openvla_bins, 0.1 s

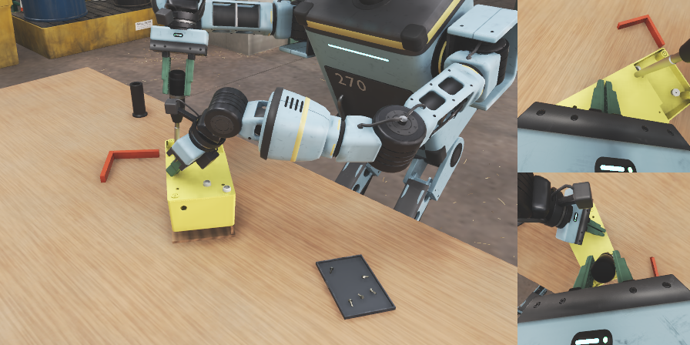R -170 -172 1046, -9 98 15, -100 -8 -2, 33. L -177 -8 1059, -57 49 66, 50 -43 75, 2. Base. Camera 656, 0 -86 -51

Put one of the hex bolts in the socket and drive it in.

128 128 128 128 128 128 0 128 128 128 128 128 128 14 128 128 128
